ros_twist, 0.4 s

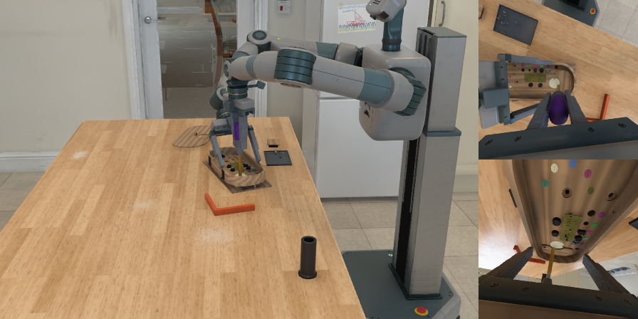R 581 76 828, -24 67 -70, -94 -34 0, 128. L 582 118 908, -3 -1 -100, -50 87 0, 34. Base. Camera 646 1947 1562, -3 -93 -36, -100 4 -1

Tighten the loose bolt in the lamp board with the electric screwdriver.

right_twist: {linear: {x: 0.000, y: 0.000, z: 0.000}, angular: {x: 0.00, y: 0.00, z: 0.00}}
right_gripper: {position: 0.128}
left_twist: {linear: {x: -0.006, y: -0.003, z: -0.003}, angular: {x: 0.00, y: 0.00, z: 0.00}}
left_gripper: {position: 0.024}
cmd_vel: {linear: {x: 0.000, y: 0.000}, angular: {z: 0.000}}
